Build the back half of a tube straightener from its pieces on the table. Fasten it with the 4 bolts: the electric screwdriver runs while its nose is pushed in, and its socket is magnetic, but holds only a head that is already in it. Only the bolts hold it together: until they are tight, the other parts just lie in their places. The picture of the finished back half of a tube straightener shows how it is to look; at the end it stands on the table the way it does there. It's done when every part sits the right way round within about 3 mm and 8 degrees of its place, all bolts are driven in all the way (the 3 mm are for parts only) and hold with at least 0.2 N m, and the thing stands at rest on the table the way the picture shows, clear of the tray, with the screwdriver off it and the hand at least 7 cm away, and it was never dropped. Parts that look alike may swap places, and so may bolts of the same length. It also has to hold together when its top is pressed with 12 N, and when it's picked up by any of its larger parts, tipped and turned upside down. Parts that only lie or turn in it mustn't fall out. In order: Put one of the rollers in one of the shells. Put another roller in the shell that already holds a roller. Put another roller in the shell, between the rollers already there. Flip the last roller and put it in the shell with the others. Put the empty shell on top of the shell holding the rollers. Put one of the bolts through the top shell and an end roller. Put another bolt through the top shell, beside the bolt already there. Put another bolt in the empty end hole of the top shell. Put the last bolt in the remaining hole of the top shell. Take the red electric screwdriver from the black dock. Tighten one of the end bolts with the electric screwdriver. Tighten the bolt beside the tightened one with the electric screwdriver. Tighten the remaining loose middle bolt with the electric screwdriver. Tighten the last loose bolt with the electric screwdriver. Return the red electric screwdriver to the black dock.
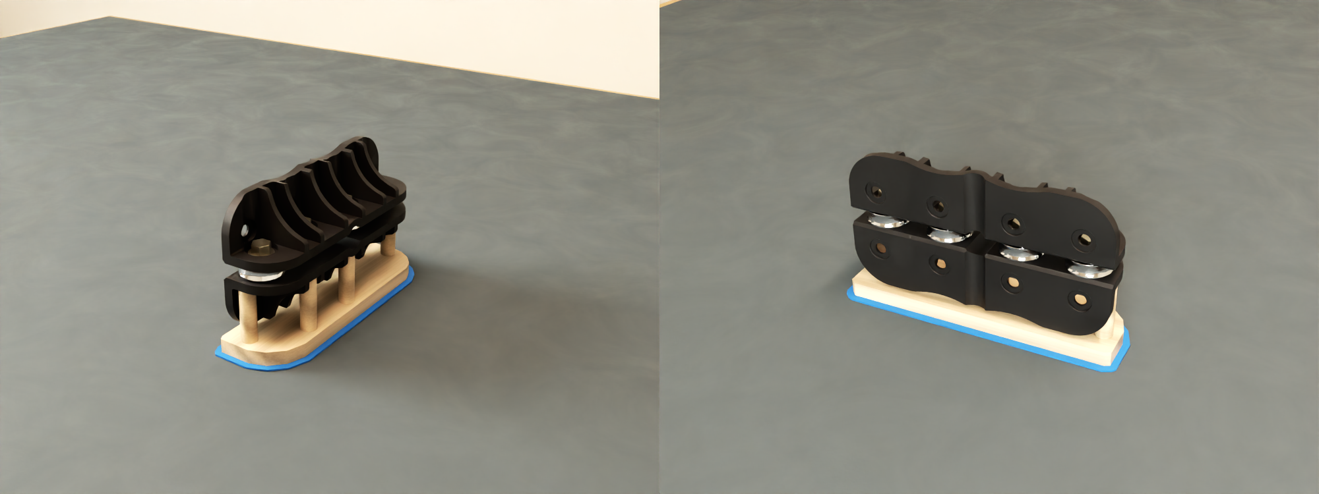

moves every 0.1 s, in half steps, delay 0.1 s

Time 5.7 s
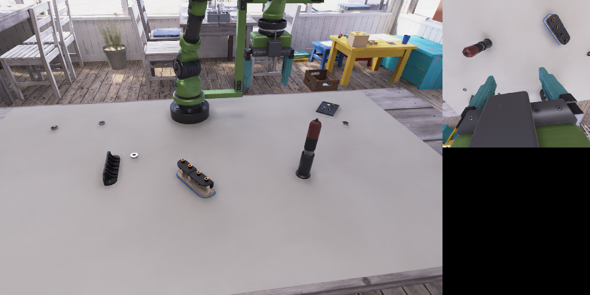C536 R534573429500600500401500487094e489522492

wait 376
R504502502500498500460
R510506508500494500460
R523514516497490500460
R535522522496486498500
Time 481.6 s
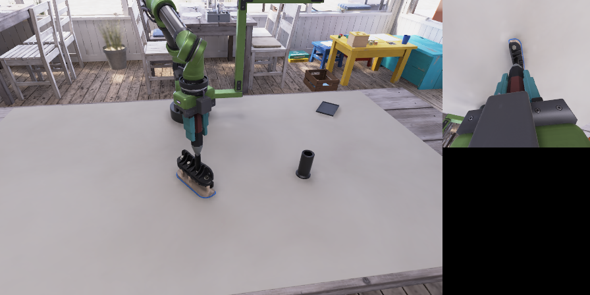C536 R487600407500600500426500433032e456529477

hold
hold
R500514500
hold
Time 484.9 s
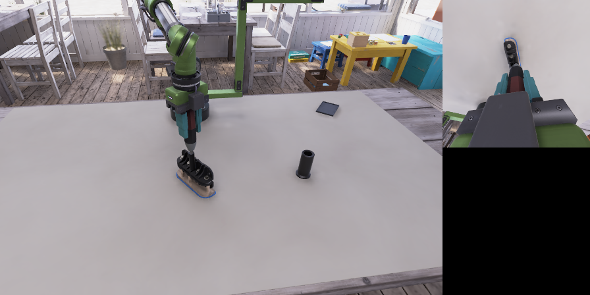C536 R481596406500600500426500433032e455529479

R470500531
R477502526e488490525
R486506515
R495508506
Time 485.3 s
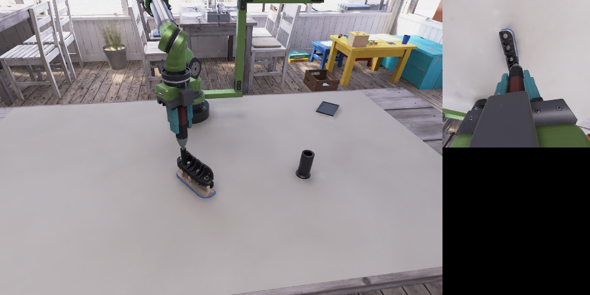C536 R476597411500600500426500433032e453526484

R500510503
R500508500
hold
hold
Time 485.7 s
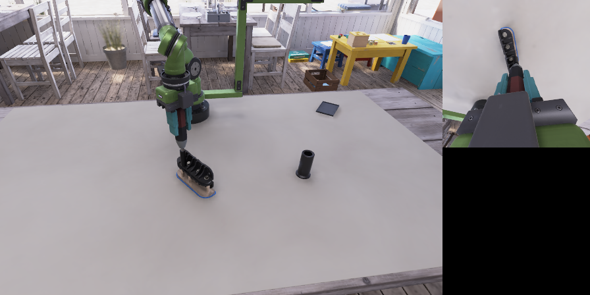C536 R476599411500600500426500433032e452526484

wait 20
R501502502
R503504505
R503502505
R504498502
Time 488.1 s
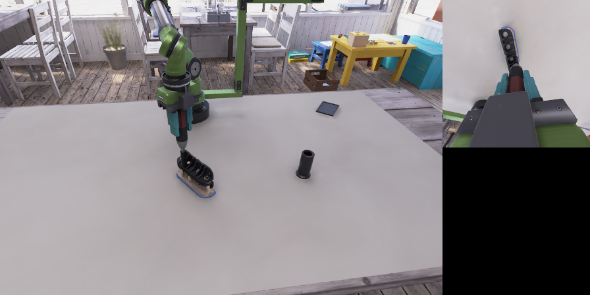C536 R476600412500600500426500433032e452526484

R504496502
R504496502
R502496503
R502496503
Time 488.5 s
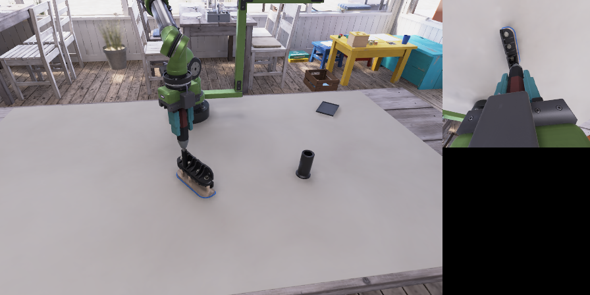C536 R477600412500600500426500433032e453526484

R504494502
R504494502
hold
hold
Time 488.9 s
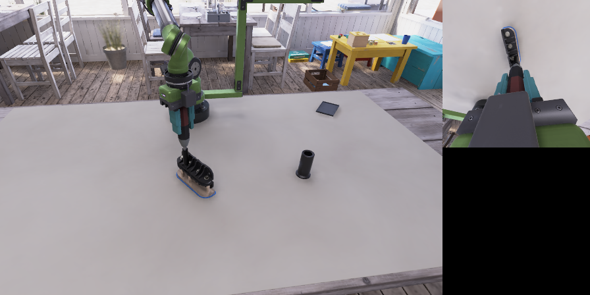C536 R478599413500600500426500433032e453525485

hold
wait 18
R501494502
R503490500
R505490504
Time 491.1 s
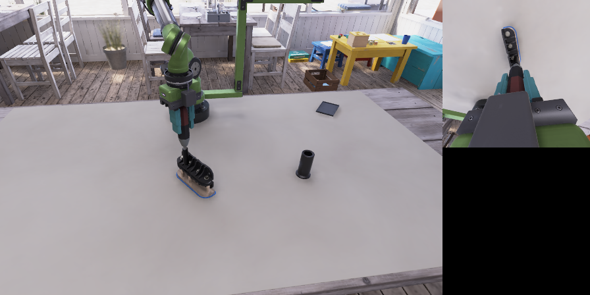C536 R478598413500600500426500433032e453525485

R506494505
R507498507
R507500507
R507500507
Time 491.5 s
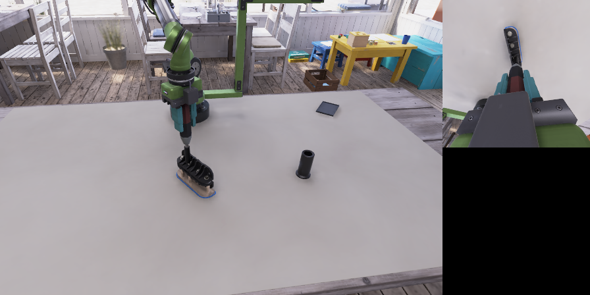C536 R479598414500600500426500433032e454525486

R504502502
R502504499
R500504500
R501504502
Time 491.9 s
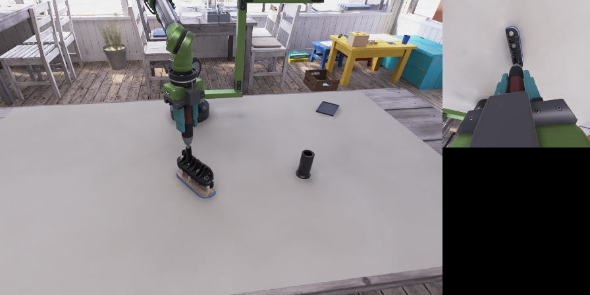C536 R480599415500600500426500433032e454525486

R500504500
R500506500
R500506500
R501508502
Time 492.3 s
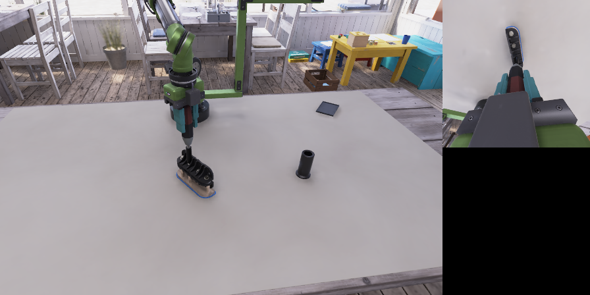C536 R480599415500600500426500433032e454525486

hold
R500508500
R500508500
R500510500
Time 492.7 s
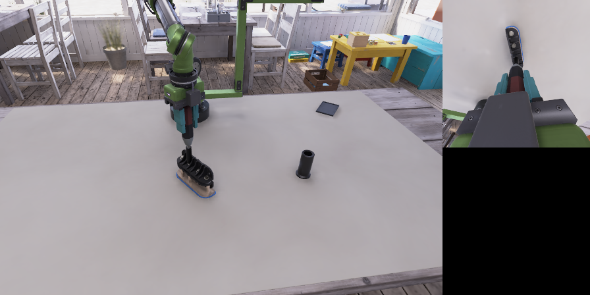C536 R480599415500600500426500433032e454525486

R500510500
R500510500
R500510500
R503512500
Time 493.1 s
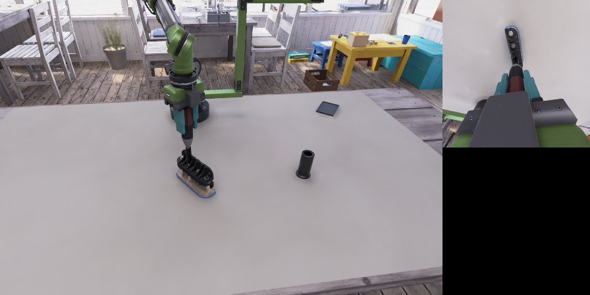C536 R480600415500600500426500433032e454525486

hold
R500508500
hold
hold
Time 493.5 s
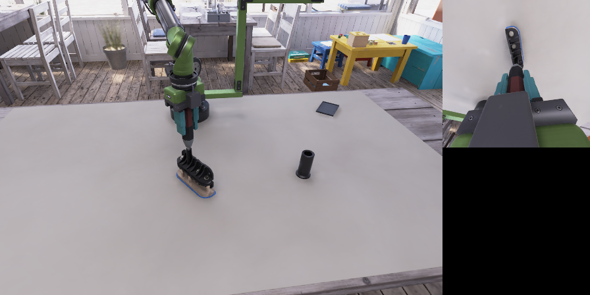C536 R480601415500600500426500433032e454525485

R500506500
R500508500
hold
R500508500
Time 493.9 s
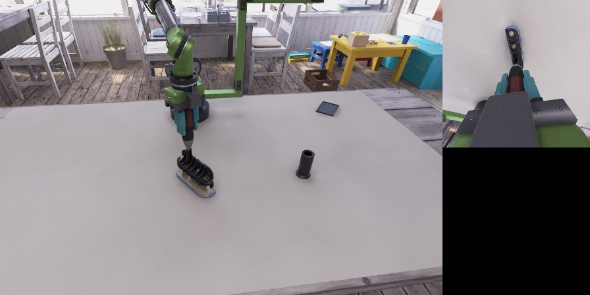C536 R480601415500600500426500433032e454525485

hold
hold
hold
R500508500
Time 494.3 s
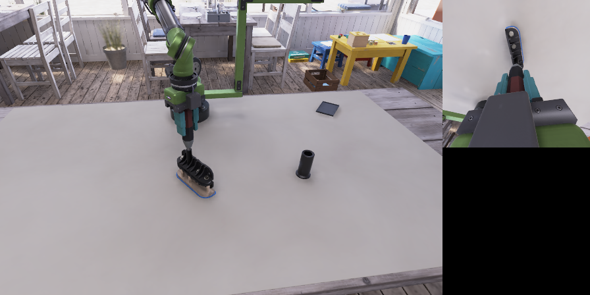C536 R480601415500600500426500433032e454525485

hold
hold
hold
R500508500
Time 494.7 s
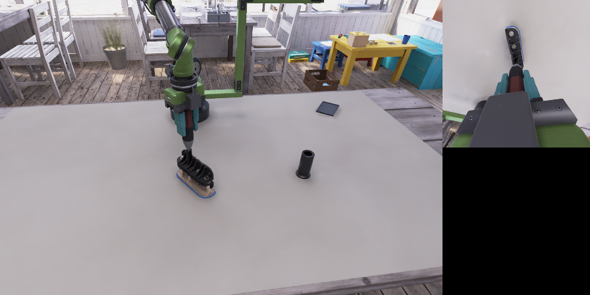C536 R480602415500600500426500433032e454525485

hold
hold
hold
hold
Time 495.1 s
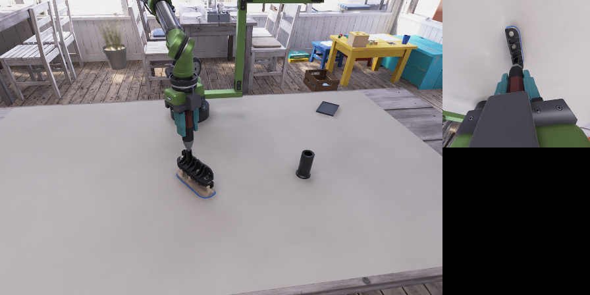C536 R480602415500600500426500433032e454525485

R500508500
hold
hold
R500508500
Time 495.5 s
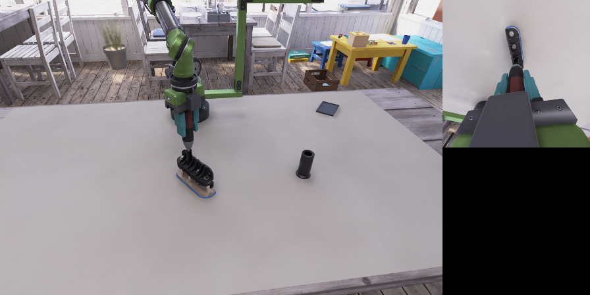C536 R480602415500600500426500433032e454525485

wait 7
R500506500
R500500500
R498494501
R498492501
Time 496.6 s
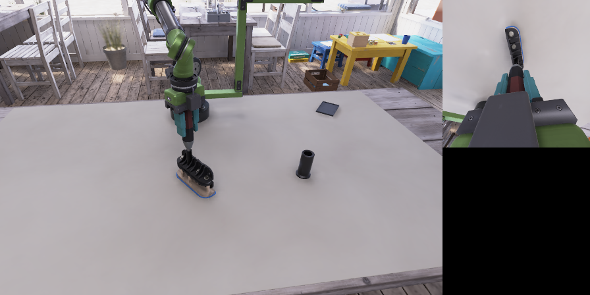C536 R480602415500600500426500433032e454525485

R499488498
R498478497
R489472495
R475478493
